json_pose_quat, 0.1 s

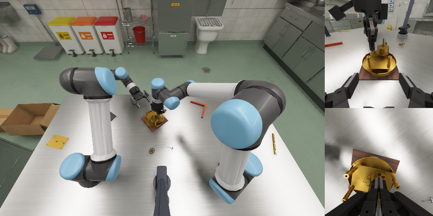R 439 20 93, -1 1 -100, -60 -80 0, 1. L 533 132 84, -73 -60 -34, -63 77 0, 85. Camera -86 -1 856, 60 -1 -80, -2 -100 0
{"right": {"position": [0.439, 0.020, 0.093], "rotation": [0.005, -0.949, 0.315, 0.006], "gripper": 0.001}, "left": {"position": [0.533, 0.132, 0.084], "rotation": [0.540, 0.273, -0.772, 0.195], "gripper": 0.085}}

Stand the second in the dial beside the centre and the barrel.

{"right": {"position": [0.435, 0.024, 0.093], "rotation": [0.005, -0.949, 0.315, 0.007], "gripper": 0.000}}
